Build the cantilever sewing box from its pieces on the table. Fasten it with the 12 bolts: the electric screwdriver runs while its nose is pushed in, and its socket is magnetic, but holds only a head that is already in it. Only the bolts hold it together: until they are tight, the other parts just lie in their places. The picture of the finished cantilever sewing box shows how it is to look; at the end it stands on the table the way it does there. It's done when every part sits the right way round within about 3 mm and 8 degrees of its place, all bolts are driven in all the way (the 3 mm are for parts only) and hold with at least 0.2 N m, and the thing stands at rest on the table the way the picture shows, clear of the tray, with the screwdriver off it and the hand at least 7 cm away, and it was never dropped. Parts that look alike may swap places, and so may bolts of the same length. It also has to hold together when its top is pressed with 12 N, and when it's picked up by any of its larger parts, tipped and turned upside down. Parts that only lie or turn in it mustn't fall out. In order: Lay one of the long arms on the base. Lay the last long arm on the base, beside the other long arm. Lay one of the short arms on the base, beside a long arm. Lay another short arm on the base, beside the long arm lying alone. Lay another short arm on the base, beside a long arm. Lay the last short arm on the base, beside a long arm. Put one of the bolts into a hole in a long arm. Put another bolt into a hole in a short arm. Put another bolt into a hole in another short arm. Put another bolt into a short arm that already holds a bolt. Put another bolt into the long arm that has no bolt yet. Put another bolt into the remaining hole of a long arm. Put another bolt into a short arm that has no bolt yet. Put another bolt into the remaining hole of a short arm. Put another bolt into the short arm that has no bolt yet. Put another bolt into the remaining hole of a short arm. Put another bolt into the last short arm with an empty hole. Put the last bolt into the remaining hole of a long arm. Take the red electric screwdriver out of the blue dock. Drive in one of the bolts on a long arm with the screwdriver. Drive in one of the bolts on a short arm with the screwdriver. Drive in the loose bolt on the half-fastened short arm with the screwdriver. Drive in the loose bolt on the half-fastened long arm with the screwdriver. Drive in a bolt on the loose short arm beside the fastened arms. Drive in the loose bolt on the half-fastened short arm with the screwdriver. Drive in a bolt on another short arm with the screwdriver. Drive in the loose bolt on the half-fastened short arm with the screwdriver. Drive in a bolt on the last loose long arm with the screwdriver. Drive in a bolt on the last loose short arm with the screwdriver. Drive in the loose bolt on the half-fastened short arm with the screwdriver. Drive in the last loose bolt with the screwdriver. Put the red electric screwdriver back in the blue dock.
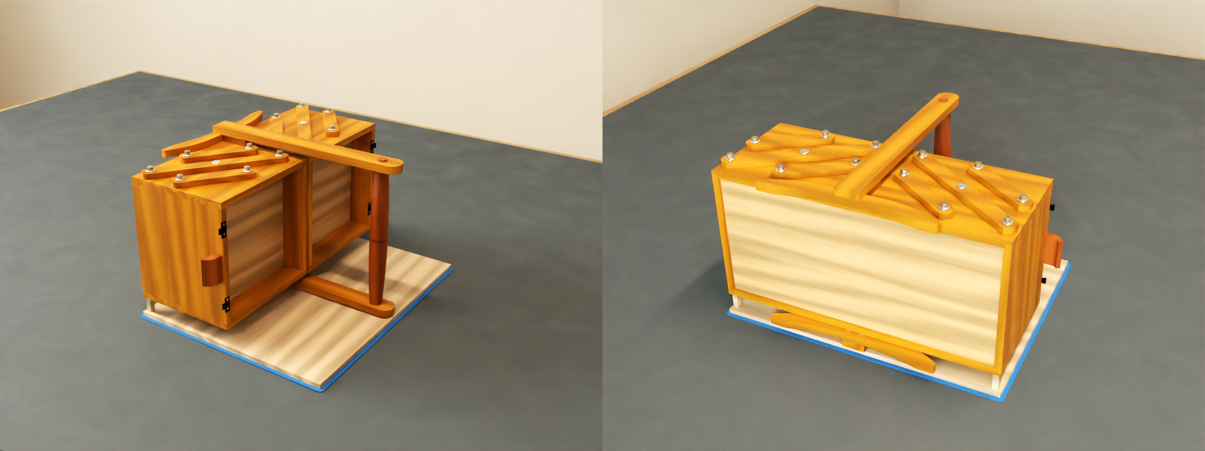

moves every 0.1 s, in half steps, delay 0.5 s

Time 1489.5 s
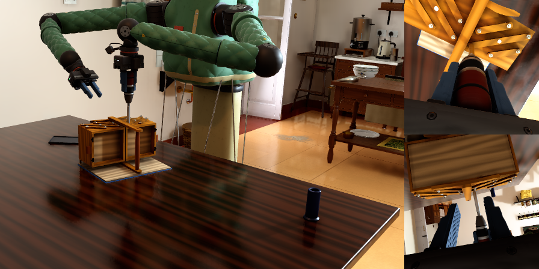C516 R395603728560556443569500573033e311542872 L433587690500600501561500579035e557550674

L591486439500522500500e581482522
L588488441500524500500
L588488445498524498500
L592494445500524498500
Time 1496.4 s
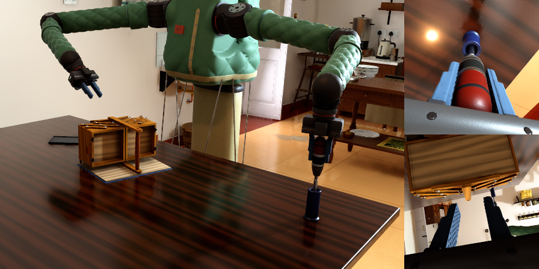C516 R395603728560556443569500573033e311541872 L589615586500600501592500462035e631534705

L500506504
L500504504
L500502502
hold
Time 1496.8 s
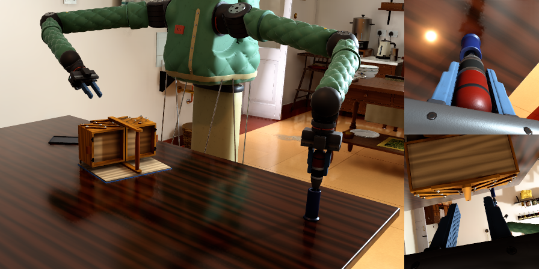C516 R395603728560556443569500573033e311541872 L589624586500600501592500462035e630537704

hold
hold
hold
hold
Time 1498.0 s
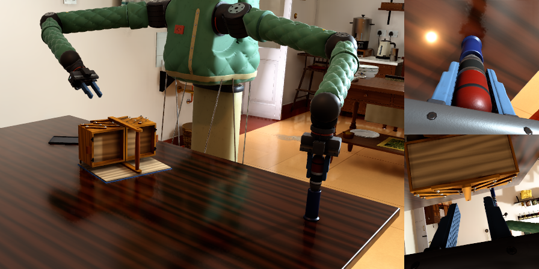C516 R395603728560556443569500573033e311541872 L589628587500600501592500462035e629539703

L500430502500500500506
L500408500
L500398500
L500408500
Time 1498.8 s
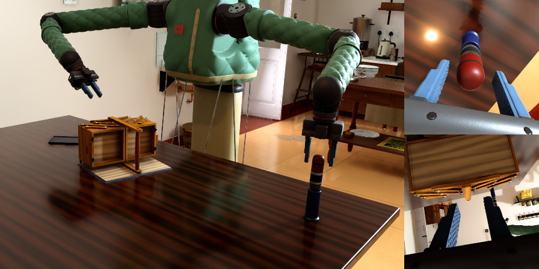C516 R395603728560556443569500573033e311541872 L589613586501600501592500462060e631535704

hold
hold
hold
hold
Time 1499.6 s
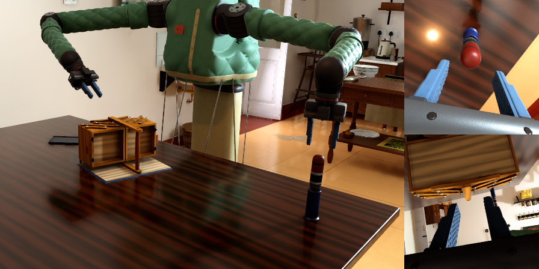C516 R395603728560556443569500573033e311541872 L589602586501600501592500462060e632532705

hold
hold
hold
hold
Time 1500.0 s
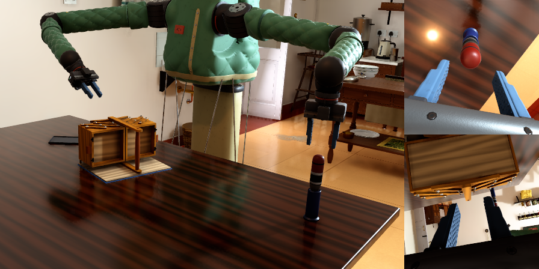C516 R395603728560556443569500573033e311541872 L589602586501600501592500462060e632532705

done
